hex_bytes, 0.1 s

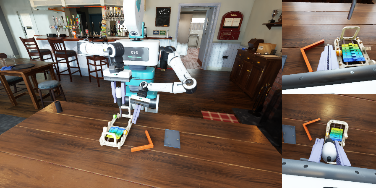R -111 350 626, 0 100 1, -98 0 21, 34. L -39 527 675, -26 58 -77, -97 -16 20, 2. Base. Camera 644, 0 45 89, 100 -1 0

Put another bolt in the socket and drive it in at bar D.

7DE80081F800800800CF384B8A281C7CC97E8BFFFF800800800
